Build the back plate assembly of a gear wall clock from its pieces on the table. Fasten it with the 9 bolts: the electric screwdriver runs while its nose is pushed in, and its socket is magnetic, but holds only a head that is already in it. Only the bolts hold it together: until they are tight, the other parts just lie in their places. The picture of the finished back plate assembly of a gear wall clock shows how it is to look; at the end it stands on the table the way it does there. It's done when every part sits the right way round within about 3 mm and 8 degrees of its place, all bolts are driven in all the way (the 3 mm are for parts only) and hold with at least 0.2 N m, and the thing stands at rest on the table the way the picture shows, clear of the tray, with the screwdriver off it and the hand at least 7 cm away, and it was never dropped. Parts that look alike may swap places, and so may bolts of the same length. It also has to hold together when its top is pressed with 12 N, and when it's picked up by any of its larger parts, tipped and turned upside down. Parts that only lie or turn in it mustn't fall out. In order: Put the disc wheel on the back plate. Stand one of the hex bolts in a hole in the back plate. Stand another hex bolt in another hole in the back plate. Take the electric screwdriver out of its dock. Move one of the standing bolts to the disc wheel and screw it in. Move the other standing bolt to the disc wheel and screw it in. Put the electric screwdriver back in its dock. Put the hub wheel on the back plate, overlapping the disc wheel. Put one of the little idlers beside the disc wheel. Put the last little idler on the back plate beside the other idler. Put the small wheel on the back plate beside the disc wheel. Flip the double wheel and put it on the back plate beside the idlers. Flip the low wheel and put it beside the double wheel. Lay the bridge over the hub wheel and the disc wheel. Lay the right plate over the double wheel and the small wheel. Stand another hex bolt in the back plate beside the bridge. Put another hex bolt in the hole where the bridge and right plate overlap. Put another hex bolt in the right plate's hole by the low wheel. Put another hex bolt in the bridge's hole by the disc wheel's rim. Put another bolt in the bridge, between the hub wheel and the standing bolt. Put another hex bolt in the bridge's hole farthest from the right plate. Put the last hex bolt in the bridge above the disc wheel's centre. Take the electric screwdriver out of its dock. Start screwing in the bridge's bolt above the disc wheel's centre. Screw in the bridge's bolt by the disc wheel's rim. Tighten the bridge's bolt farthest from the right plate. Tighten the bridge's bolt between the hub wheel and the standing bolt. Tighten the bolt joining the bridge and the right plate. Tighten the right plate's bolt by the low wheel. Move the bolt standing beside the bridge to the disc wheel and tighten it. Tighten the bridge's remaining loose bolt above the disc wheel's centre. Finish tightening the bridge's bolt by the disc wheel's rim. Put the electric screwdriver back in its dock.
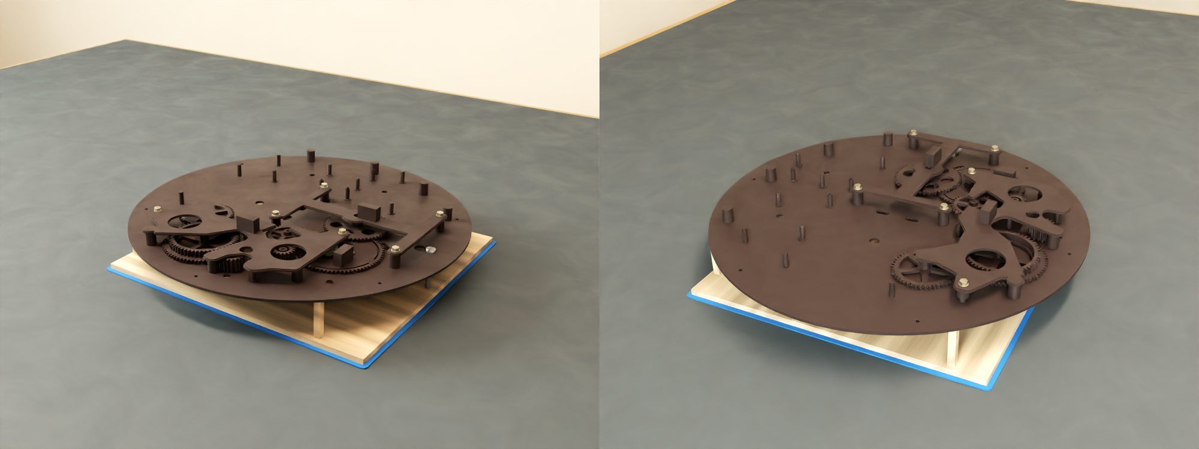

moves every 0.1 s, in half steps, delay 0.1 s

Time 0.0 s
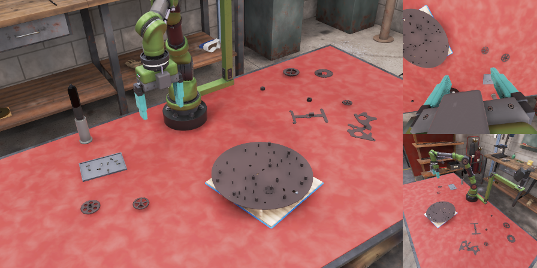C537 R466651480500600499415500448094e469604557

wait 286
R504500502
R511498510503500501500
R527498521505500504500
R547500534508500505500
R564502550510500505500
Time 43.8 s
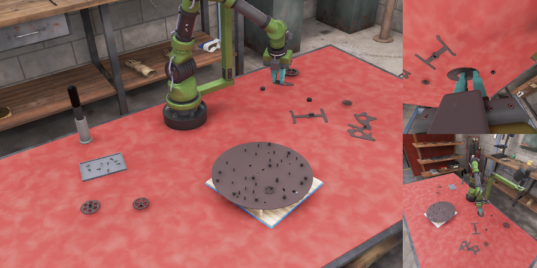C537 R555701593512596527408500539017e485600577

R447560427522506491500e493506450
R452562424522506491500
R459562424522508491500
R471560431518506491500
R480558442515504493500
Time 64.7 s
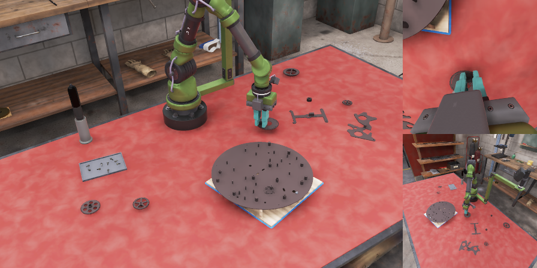C537 R539720560501600500410501543017e490602572

R466442427501472502500
R469454406501464502500
R477468396498460501500
R490478393498460501500
R501488393500460500500
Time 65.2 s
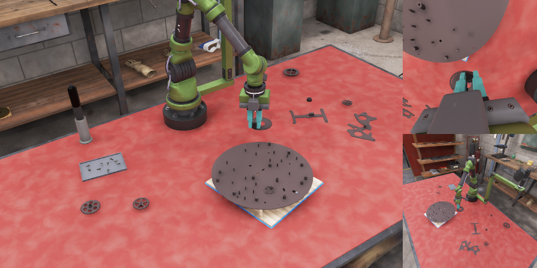C537 R532708535501600500401501512017e483601570

R508496391500460500500
R513500393500460500500
R517502395499460498500e514532428
R519504398499462498500
R519504398499462498500
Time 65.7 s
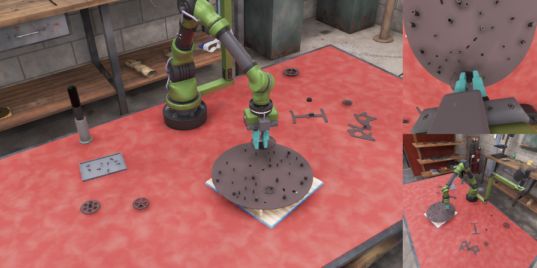C537 R535708506501600501403501475017e488609551

R519504398497460499500
R512502395498460501500
R508500396500460500500
R506500397499462498500
R508506408499468498500
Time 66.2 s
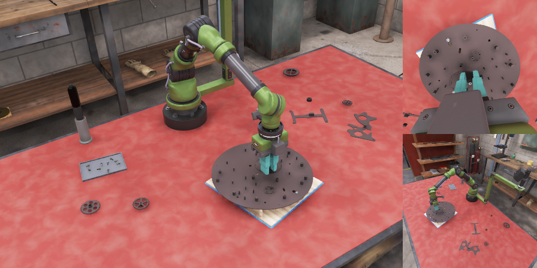C537 R538708477500600501419501442017e492624533

R505516429500474500500
R504524453498482501500
R502522477497490499500
R502516492
hold
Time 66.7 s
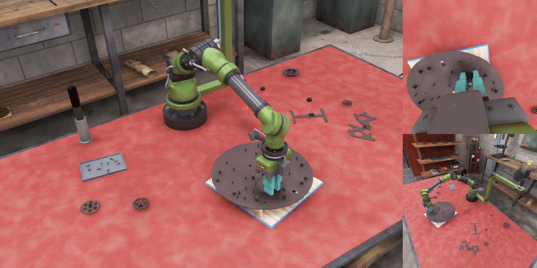C537 R539714466500600501428501431017e495635526

hold
hold
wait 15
R500504500
R502510499503500501500
R502516499506500501500
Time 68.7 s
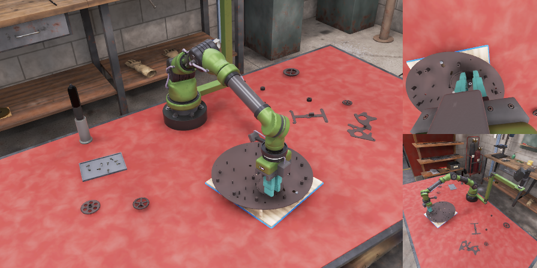C537 R539714466500600501428501431017e495636525

R500518500507500500500
R500518500
R502510499
R502506499
hold
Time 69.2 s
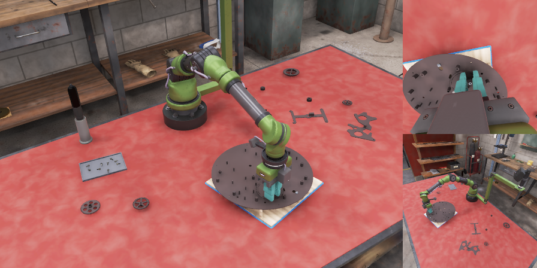C537 R539718466500600505428503431017e496639523

hold
R501504502
R499504503
R500502504
hold
R500502504
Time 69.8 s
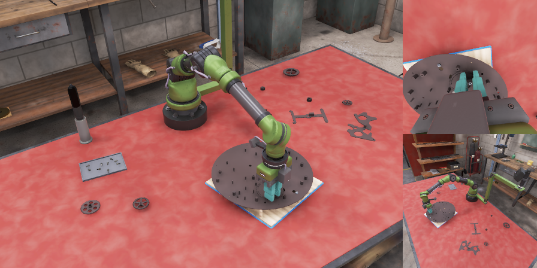C537 R539718466500600504428503431017e496638524

hold
R502502503500500500500
R502502503497500499500
hold
R502502503497500499500
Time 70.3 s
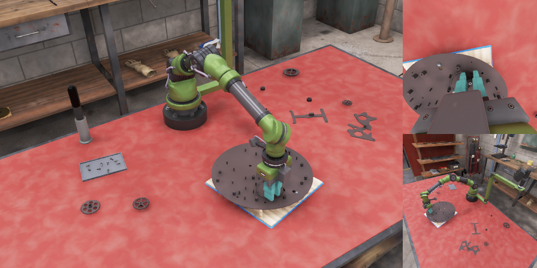C537 R539718466500600503428501431017e496637524

R502504503497500499500
R501504502
hold
hold
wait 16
R502502499502500499500
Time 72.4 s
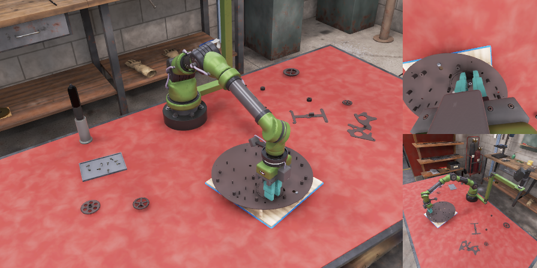C537 R539718466500600501428501430017e495636525

R502500499504500500500
R502498499504500500500
R502498499504500500500
R499500498
R498502497
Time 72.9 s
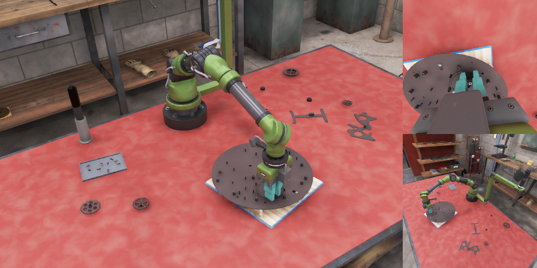C537 R539718466500600505428503430017e496639524

R499504498
hold
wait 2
R502502503
hold
R502502503
